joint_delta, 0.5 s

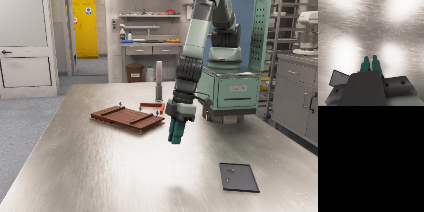R joints -58 54 -2 95 -16 22 53, 331 413 86, 20 7 -98, 31 -95 0, 12. Camera 513 1210 443, -16 -94 -29, -99 16 0

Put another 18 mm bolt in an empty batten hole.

R215560290482574511808500
